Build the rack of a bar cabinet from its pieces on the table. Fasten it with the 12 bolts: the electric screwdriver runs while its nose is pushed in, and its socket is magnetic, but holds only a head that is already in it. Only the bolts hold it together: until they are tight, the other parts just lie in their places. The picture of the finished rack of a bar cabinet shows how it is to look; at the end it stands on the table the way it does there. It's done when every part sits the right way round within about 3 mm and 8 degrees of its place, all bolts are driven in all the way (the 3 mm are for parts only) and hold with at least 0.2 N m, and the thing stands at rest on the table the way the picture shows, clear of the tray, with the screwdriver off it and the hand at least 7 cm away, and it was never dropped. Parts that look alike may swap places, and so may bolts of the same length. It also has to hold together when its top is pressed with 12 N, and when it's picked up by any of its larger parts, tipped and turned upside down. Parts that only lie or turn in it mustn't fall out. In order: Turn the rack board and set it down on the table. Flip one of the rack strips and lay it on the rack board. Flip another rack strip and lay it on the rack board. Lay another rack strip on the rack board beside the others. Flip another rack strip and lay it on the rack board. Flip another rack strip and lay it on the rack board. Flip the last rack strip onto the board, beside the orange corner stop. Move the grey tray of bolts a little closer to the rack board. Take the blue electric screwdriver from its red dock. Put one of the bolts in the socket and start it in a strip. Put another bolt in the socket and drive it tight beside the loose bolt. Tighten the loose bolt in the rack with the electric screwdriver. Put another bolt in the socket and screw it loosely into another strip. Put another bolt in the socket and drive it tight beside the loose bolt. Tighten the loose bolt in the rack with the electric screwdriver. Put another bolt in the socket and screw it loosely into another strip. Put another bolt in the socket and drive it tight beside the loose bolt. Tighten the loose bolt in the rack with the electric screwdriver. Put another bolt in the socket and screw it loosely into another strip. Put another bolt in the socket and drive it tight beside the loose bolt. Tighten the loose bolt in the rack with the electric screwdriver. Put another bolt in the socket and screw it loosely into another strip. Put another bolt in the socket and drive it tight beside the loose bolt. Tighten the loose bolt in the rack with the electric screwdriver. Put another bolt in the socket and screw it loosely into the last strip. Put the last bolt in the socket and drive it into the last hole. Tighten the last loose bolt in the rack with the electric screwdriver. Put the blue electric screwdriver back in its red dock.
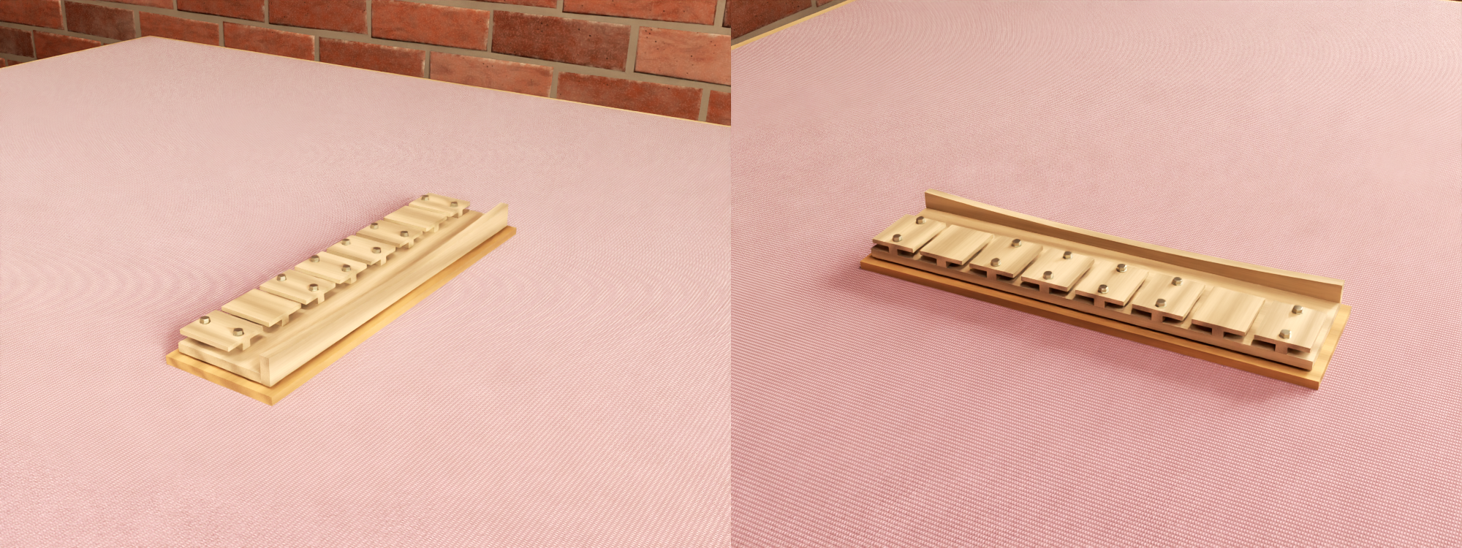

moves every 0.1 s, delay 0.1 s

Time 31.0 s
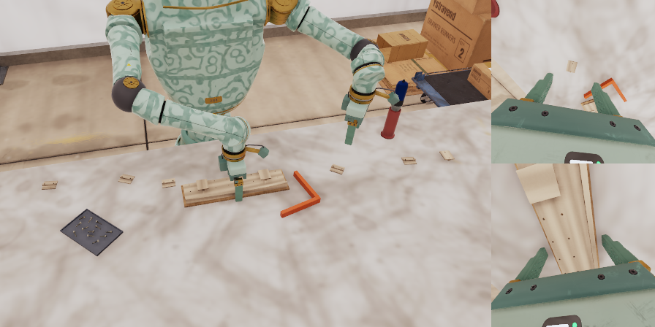C543 R491731472500600499522499402104e424652482 L578695490499600499458499409074e595663556

R499477500 L500523500500500500461
R493478499 L500527501
R483487498 L501528501499500500500
R471492497 L500528501
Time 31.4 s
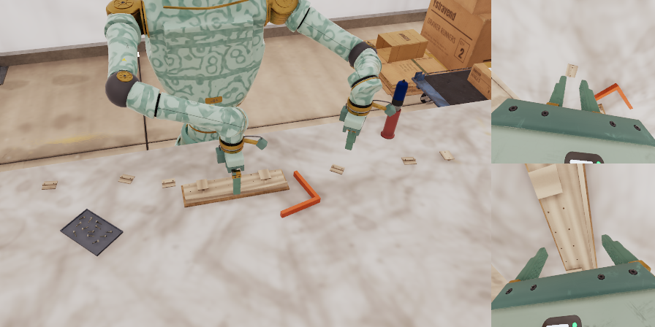C543 R488723472500600499522499402104e421647480 L578706490499600500458499409026e594667558

R459492496 L499527501
R452491496 L498526501
R450491496 L498522501
R449490496 L499517500
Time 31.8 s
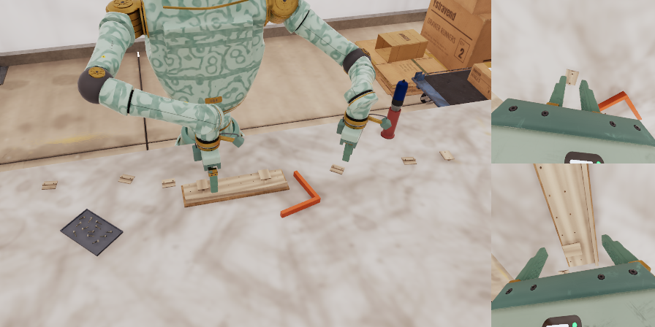C543 R471719470501600499522499402104e405644479 L578718490500600499458499409026e591674560

R449490497e452493509 L500511500
R450490497 L500506501
R449491496
R448491495
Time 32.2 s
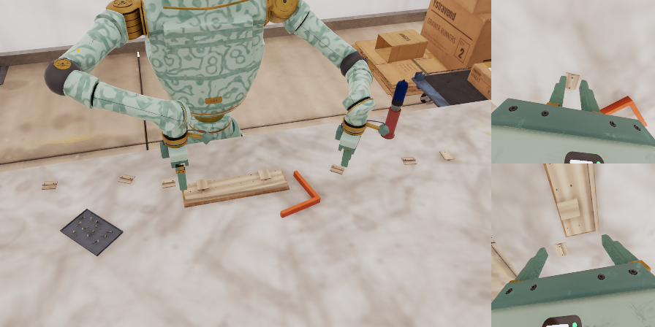C543 R449715469501600499522499402104e384640483 L578722490500600499458499409026e590677561

R448492495
R452492495
R457492496
R468494498
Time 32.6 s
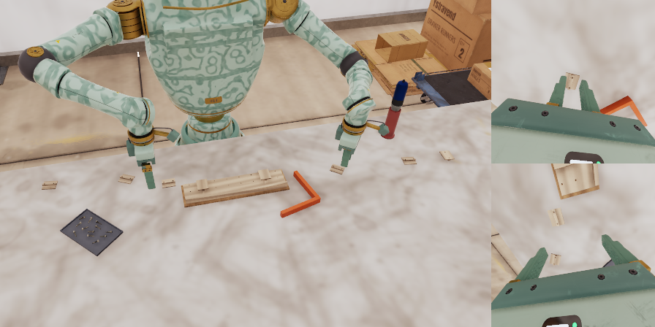C543 R430712467501600499522499402104e366636492 L578722490500600499458499409026e590677561

R479496499
R489498500 L500500500
R496499500
hold
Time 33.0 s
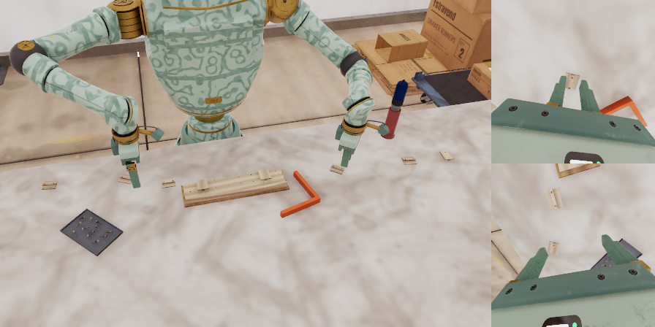C543 R420710466500600499522499402104e358635497 L578722490500600499458499409026e590677561

hold
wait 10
L497501502500501500500
L493503504500502500500
L490507506500502500500
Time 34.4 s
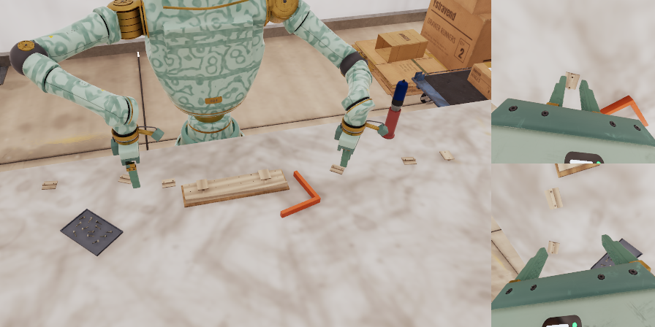C543 R420710466500600499522499402104e358635497 L577723491500600499457499410026e590677561

L489510506500502500500
L492515504
L496519503500501500500
L499515501
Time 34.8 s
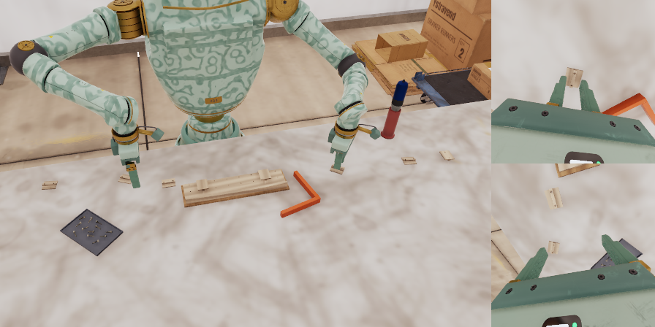C543 R420710466500600499522499402104e358635497 L573728493500600499455499411026e589679563

L500508501
L500503500
hold
hold
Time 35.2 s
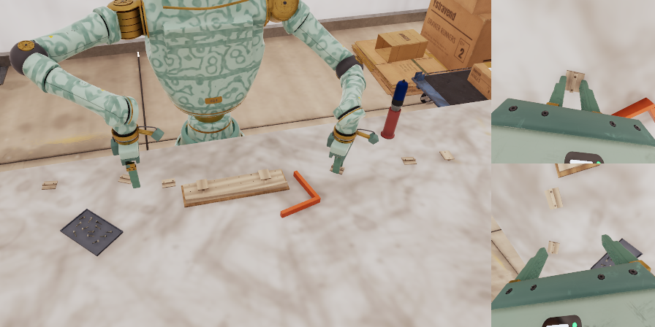C543 R420710466500600499522499402104e358635497 L573732493500600499454499411026e587682564

hold
hold
L500499501500500500474
hold
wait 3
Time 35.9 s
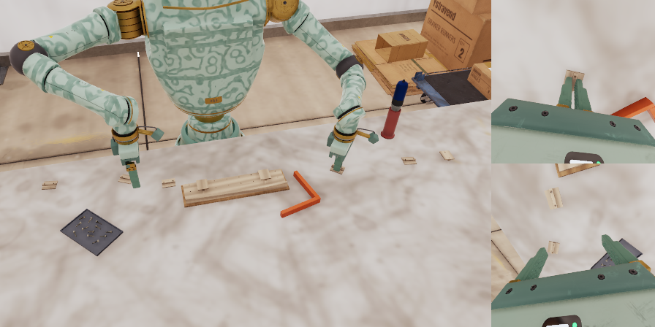C543 R420710466500600499522499402104e358635497 L573732493500600499454499411007e587681564

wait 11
R502499501500501498460 L500499500
R508497503501504494460 L500496500
R515495505503508489460 L500490499
R522494506506511483487 L500483499
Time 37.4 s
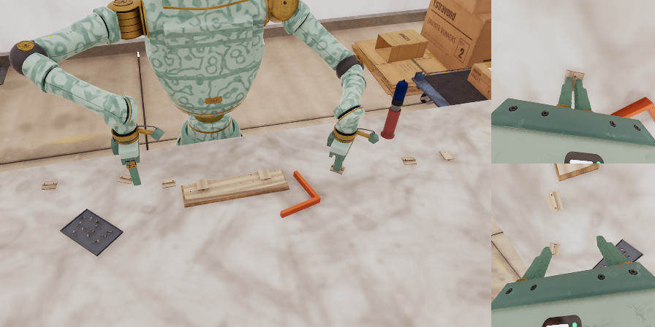C543 R421710466502600500521499402086e358636498 L573731493500600499454499411007e588681564

R525493507507513480500 L496482500500500502500
R526492508509514479500 L486486499498499507500
R527491508510514479500 L474489497497498513500e498503501
R527490508511514479500 L463487496496498519500
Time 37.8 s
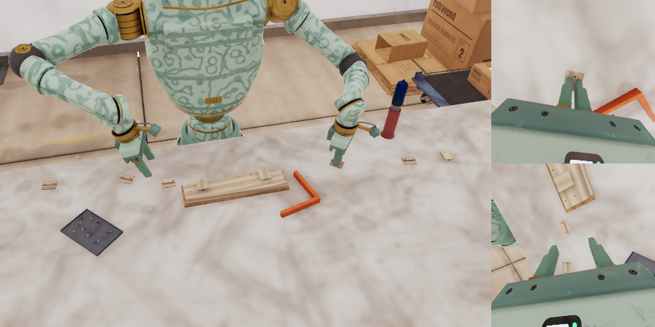C543 R432707470531595507502507400058e354640501 L570724492495600498455496411007e589678563

R527490508512513480500 L456484495495498523500
R527490508513512480500 L453481496495498524500e494510504
R527489508514512480500 L451481497496498525500
R526489507514511480500 L451482497496497525500
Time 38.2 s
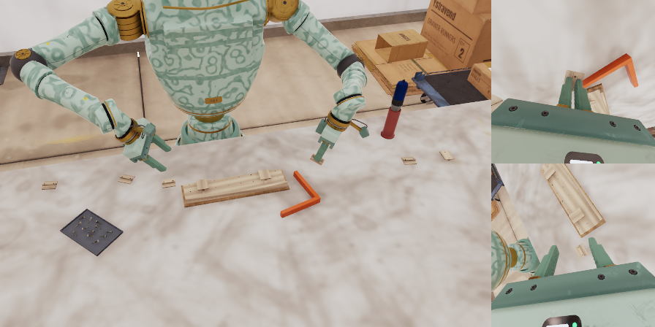C543 R444703473559580514487526404058e352645504 L552718490465593491462477410007e588681564

R526489507515510480500 L451481496496497525500e484519504
R526489509516509480500 L452480496496498525500
R525489509517508481500 L453480495496498525500
R524489508518507481500 L454480496496498525500e476524503
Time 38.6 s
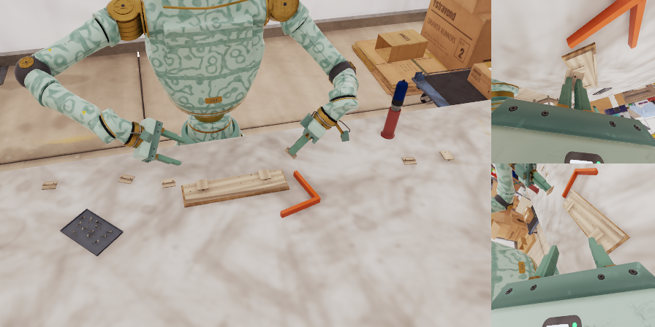C543 R456698476581556518484551415058e353652505 L531709489435574484477461411007e581688565

R524488507518506481500 L456480496496498525500
R523488506519505481500 L455479496496499525500
R523488506519504481500 L456478495496499524500e464523500
R523489507519503481500 L457477496497499524500
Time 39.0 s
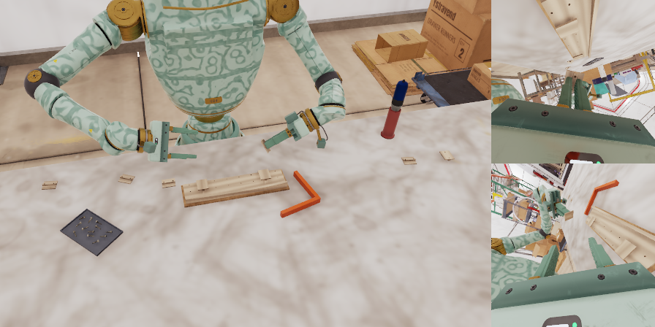C543 R467692479594526522495575434058e356662506 L511700487413544479496451413007e570698566

R526490507515502484500e518525500 L459477497497499524500
R529493507507501492500 L464481498497499521500
R527496507502500498500 L471485498498499517500
R520498506 L481490498499500511500e476509500
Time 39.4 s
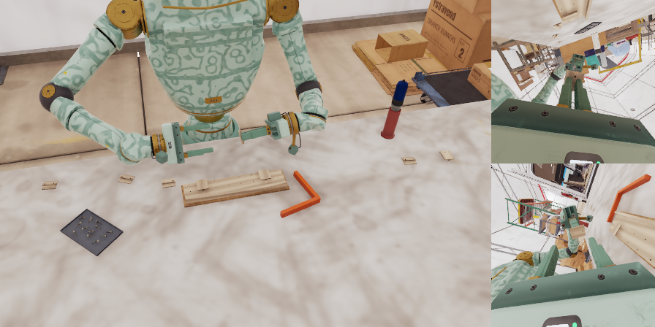C543 R478688482598501522510587451058e363672506 L494690485403511477515449415007e554706566

R510499504 L490495499499500506500
R504500503
L499499501
hold
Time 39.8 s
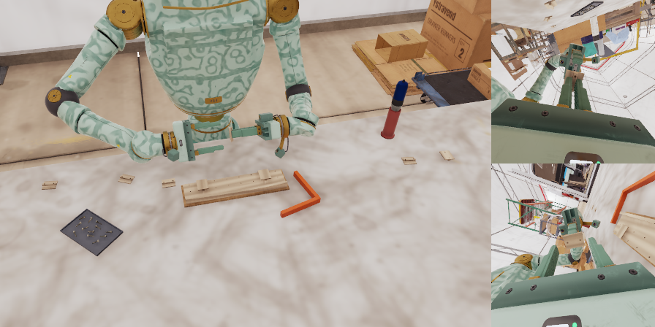C543 R484688484598501522510587452058e367674504 L488688484403500476521450416007e547709566

R500499500
hold
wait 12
R505500502499500500500
R511501504498500499500
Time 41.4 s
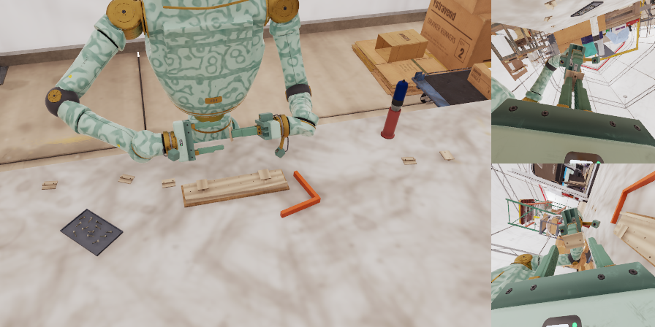C543 R484688484597501522510587452058e367674504 L488688484403500476521450416007e547709566

R514500505498500499500
R514499504
R510499503
R506500502
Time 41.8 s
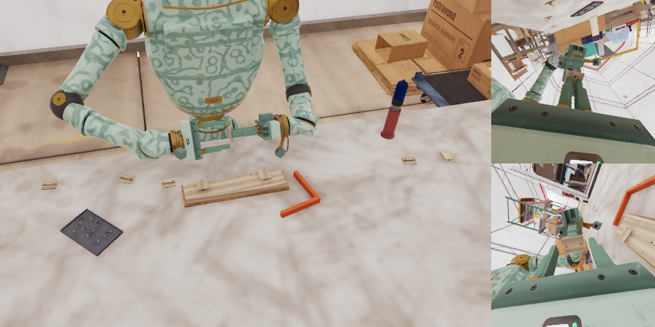C543 R489688485597501522511586450058e370675502 L488688484403500476521450416007e547709566

hold
hold
R500499501500500500460
R500499501500500500460
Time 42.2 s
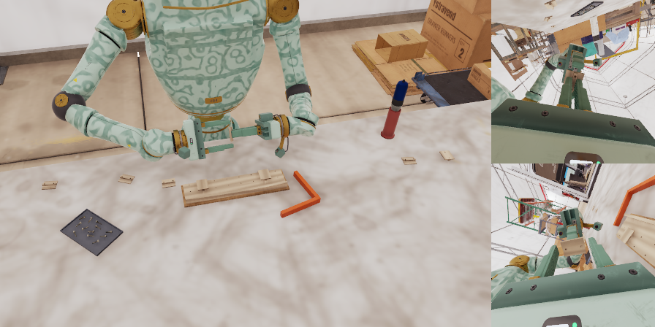C543 R490688486597501522511586450058e371676502 L488688484403500476521450416007e547709566

R500499501500500500460
hold
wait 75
L500500500500500500519
hold
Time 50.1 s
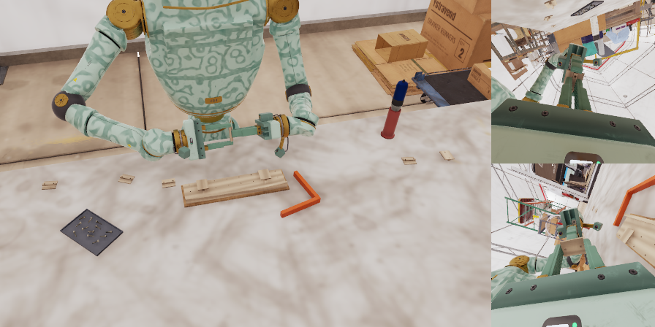C543 R491688486598501522511586450040e371676502 L488687484403500476521450416007e547709566

hold
R500500500
L501499501
L505499502
R499500500 L509500502
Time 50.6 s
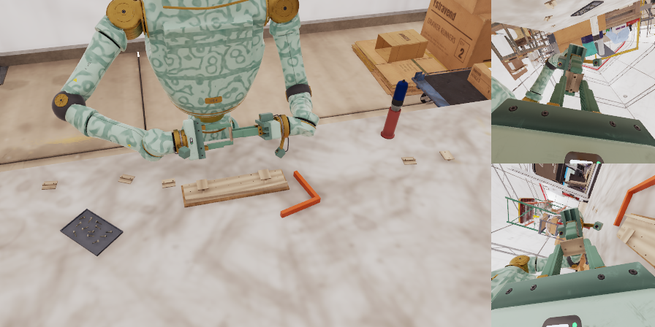C543 R491688486597501522511586450040e371676502 L489687484403500476521450416026e547709566

R497500499 L513500503
R495501498499500501500 L516497502501500498500
R495503498496500504500 L516490498503500495500
R495505498493500507500 L516481492504500491500
